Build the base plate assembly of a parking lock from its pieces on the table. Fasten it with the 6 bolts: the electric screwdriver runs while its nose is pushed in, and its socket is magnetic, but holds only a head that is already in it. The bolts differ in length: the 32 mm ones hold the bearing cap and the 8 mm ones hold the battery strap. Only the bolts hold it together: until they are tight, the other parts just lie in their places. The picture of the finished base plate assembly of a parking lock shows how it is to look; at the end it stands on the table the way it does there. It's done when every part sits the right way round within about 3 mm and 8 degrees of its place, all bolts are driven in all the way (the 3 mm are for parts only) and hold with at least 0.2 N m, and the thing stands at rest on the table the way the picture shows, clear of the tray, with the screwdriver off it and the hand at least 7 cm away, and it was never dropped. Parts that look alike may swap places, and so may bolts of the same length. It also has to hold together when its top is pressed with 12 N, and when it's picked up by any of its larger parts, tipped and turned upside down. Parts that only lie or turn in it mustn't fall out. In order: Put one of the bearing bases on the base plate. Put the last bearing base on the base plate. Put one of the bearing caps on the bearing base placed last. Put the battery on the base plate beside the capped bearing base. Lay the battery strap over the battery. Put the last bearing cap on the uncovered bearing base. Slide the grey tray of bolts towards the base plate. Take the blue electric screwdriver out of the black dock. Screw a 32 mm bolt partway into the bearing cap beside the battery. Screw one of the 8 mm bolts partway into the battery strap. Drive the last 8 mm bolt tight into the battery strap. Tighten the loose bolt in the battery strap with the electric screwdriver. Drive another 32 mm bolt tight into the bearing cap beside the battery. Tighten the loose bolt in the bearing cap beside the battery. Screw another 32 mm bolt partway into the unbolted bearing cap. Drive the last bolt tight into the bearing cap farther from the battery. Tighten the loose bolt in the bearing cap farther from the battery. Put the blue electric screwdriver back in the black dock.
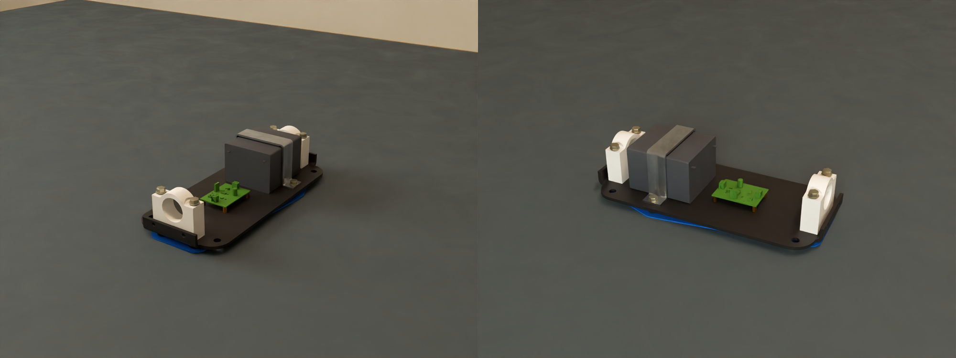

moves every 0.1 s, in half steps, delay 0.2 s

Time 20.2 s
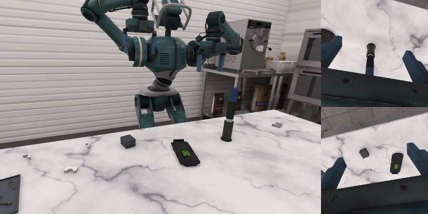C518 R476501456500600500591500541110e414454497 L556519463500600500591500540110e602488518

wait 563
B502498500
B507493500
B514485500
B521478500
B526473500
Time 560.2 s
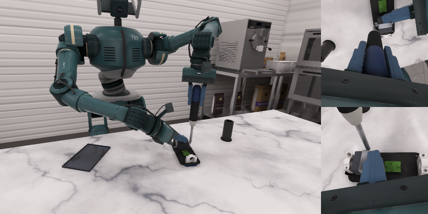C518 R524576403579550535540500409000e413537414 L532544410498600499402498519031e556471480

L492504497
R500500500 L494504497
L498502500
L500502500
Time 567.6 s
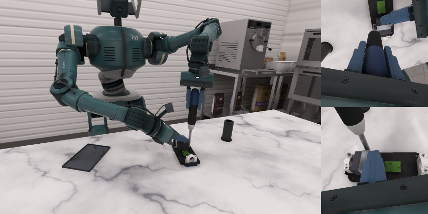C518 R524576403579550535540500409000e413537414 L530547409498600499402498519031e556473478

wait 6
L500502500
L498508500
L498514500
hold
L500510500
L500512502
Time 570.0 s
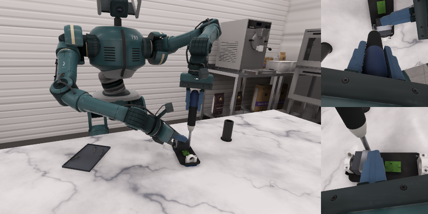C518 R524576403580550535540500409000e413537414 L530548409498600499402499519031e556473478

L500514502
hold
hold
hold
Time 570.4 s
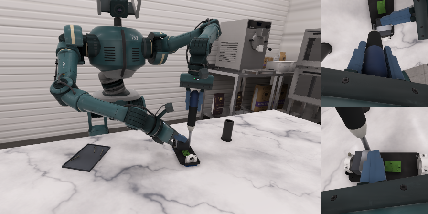C518 R524576403580550535540500409000e413537414 L530548409498600499402499519031e556473478

hold
hold
L500514500
hold
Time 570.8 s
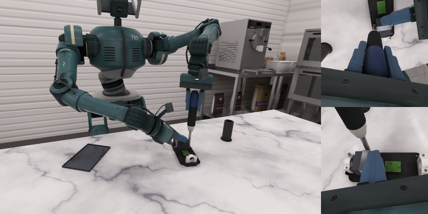C518 R524576403580550535540500409000e413537414 L530549409498600499402499519031e556473478

hold
hold
hold
L500514500
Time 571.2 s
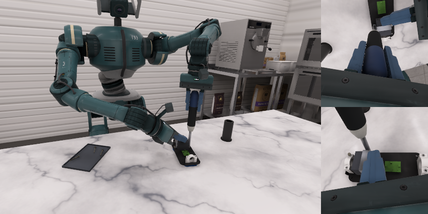C518 R524576403580550535540500409000e413537414 L530549409498600499402499519031e556473478

hold
hold
hold
hold
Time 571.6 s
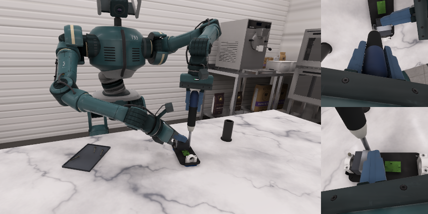C518 R524576403580550535540500409000e413537414 L530549409498600499402499519031e556473478

hold
hold
Le537618512
hold
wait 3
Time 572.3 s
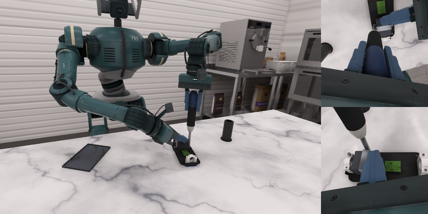C518 R524576403580550535540500408000e413537414 L530549409498600499402499519031e560487479

hold
hold
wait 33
R500506500 L500512500
R500510500 L500508500
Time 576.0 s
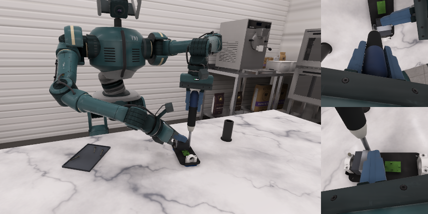C518 R524576403580550535540500409000e413537414 L530549409498600499402499519031e560488479

R502510498 L500504500
L498498500
L498492500
R498510500 L500482500
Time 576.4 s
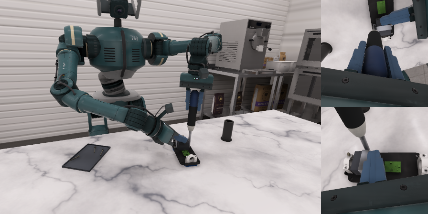C518 R525576403580549535540499409000e413538414 L530548409498600499402499519031e560487479

L500464500
R496508500 L494450499
R496502500 L482446496500500498500
R498498500 L465452492
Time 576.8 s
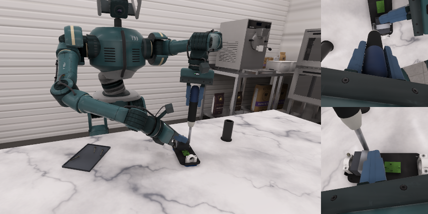C518 R525576403580549535540499409000e413538414 L530543409498600499402498519031e560486479

L445468488500500498500
R500498500 L435488487500500496500
L441510490500500496500
L458528494
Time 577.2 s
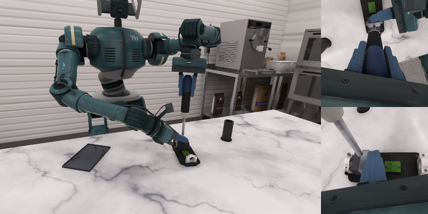C518 R524576403580550535540500409000e413537414 L519535407501600499402501519031e555481474

L480538496500500498500
L494534499
L498524500
L500512500
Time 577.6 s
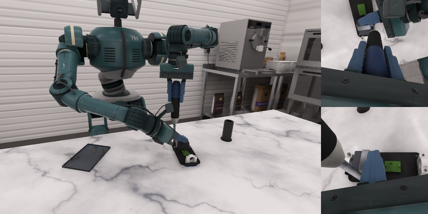C518 R524576403579550535540500409000e413537414 L513541406502600499402502519031e552482470

hold
L500500500
hold
hold
hold
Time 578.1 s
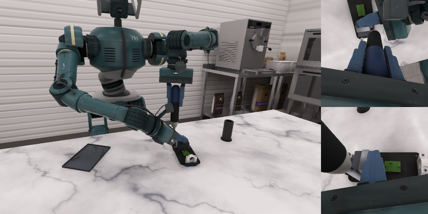C518 R524576403579550535540500409000e413537414 L513544406502600499402502519031e552484470

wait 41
L502500502
L504504502
L506508501
L506508501
L504508502
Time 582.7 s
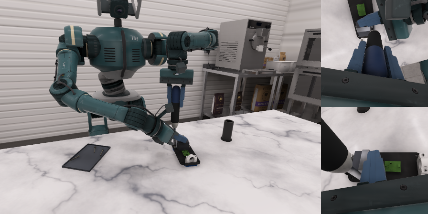C518 R524576403579550535540500409000e413537414 L514545406502600499402502519031e553485470

L502506502
L502504500
L502502500500502500500
L500504500500518500500
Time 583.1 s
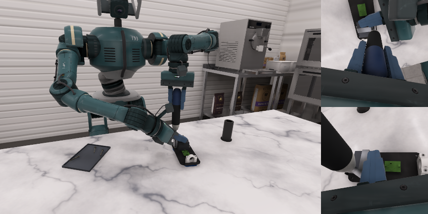C518 R524576403579550535540500409000e413537414 L515547407502600499402502519031e553486471

L500504500500538500500e500498500
L500504500502548500500
L500504500502550500500
L500500502502550500500
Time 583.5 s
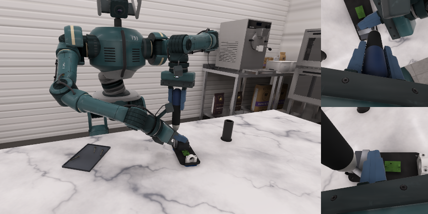C518 R524576403579550535540500409000e413537414 L515547406502600499409502542031e553486471

L500500502500550500500
L500500502502550500500
L500500500502548500500
L500500500502548500500
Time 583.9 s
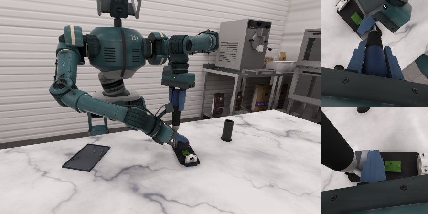C518 R524576403579550535540500409000e413537414 L515547407501600499432502573031e554487471

L500500500502550500500
L500502500502550500500
L500502500502548500500
L500502502500532500500
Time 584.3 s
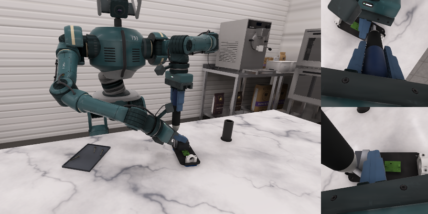C518 R524576403579550535540500409000e413537414 L515547407501600500460501592031e553487471

L500502502500512500500
hold
hold
hold
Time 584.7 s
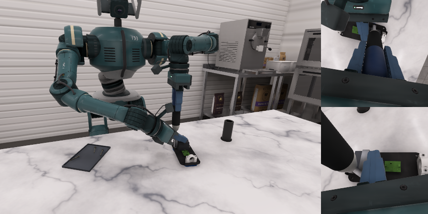C518 R524576403580550535540500409000e413537414 L515547407501600500478501598031e554488471

hold
hold
hold
hold
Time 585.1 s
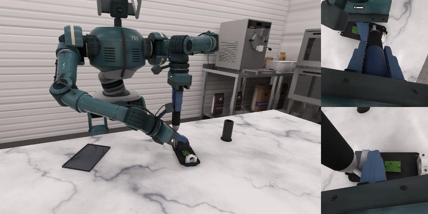C518 R524576403580550535540500409000e413537414 L515547407501600500478501598031e554488471

hold
hold
hold
hold
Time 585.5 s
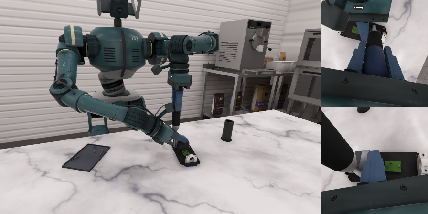C518 R524576403580550535540500409000e413537414 L515547407501600500478501598031e554488471

hold
hold
hold
hold
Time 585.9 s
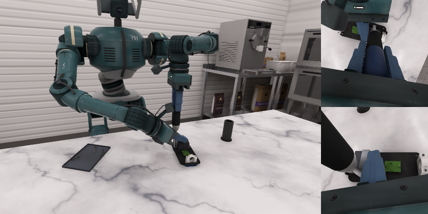C518 R524576403580550535540500409000e413537414 L515547407501600500478501598031e554488471

hold
hold
hold
hold
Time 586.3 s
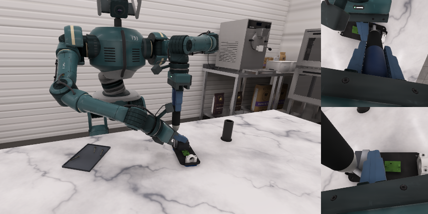C518 R524576403580550535540500409000e413537414 L515547407501600500478501598031e554488471

hold
hold
hold
hold
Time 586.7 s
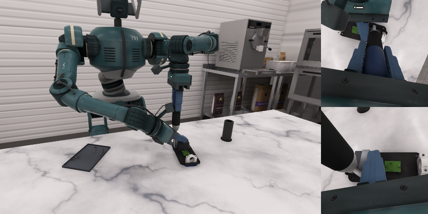C518 R524576403580550535540500409000e413537414 L515547407501600500478501598031e554488471

hold
hold
hold
hold
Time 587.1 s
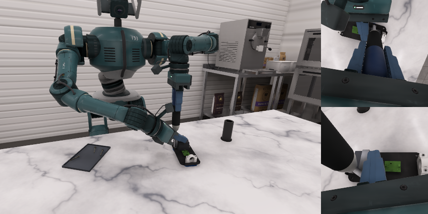C518 R524576403580550535540500409000e413537414 L515547407501600500478501598031e554488471

hold
hold
hold
L500506500
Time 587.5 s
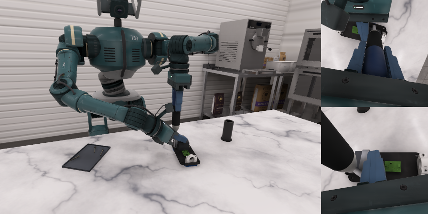C518 R524576403580550535540500409000e413537414 L515547407501600500478501598031e554488471

L500508500
L500508500
L500508500
L500508500
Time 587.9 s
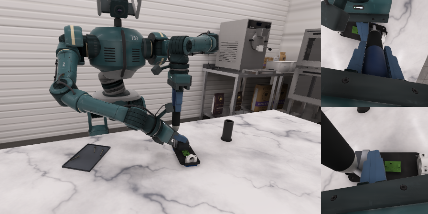C518 R524576403580550535540500409000e413537414 L515548407501600500478501598031e554488471

L500508500
L500510500
hold
hold
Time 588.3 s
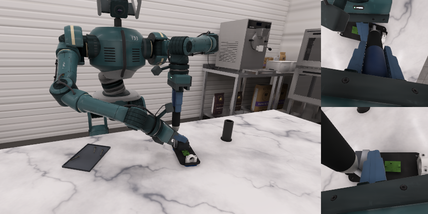C518 R524576403580550535540500409000e413537414 L515548407501600500478501598031e554488471

L500510500
hold
hold
hold
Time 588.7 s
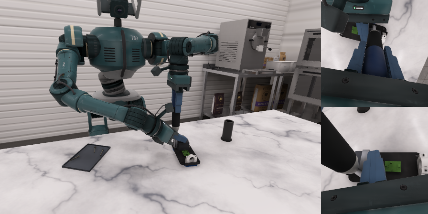C518 R524576403580550535540500409000e413537414 L515549407501600500478501598031e554489470

L500510500
hold
hold
hold
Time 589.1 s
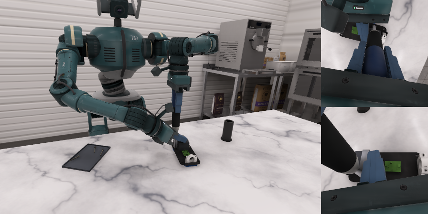C518 R524576403580550535540500409000e413537414 L515549407501600500478501598031e554489470

L500510500
hold
hold
hold
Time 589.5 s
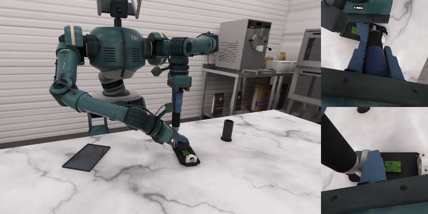C518 R524576403580550535540500409000e413537414 L515549407501600500478501597031e554489470

hold
hold
hold
L500512500
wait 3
Le504550500
Re502496502
Le502520500
hold
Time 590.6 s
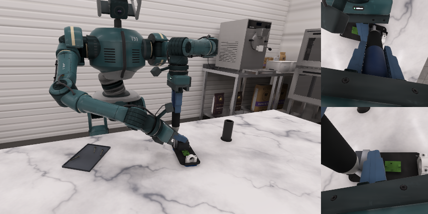C518 R524576403580550535540500409000e413538414 L515549407502600500478501598031e554493470

hold
hold
hold
hold
